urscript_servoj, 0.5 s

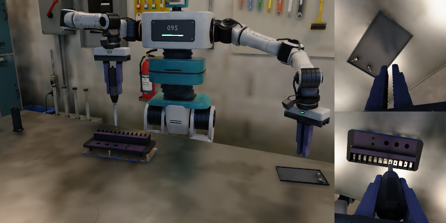R joints 102 38 -97 103 -81 88 63, 449 -157 241, -1 0 -100, 1 -100 0, 33. L joints 61 60 -66 61 -106 87 -42, 471 542 76, -11 7 -99, -66 -75 1, 9. Torso joints 393. Base. Camera 1460 332 495, -92 -25 -29, -26 97 0
servoj([1.7754, 0.6705, -1.6978, 1.7965, -1.4078, 1.5370, 1.1030]) # right
rq_move(189) # right
servoj([1.0613, 1.0459, -1.1557, 1.0716, -1.8459, 1.5270, -0.7304]) # left
rq_move(237) # left
set_torso([0.393])
set_base([0.000, 0.000, 0.0000])

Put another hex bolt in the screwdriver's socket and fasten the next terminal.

servoj([1.7774, 0.6707, -1.6966, 1.7974, -1.4065, 1.5390, 1.1039]) # right
rq_move(255) # right
servoj([1.0339, 1.0398, -1.1763, 0.9626, -1.9512, 1.3921, -0.6669]) # left
rq_move(236) # left
set_base([0.000, 0.000, 0.0001])
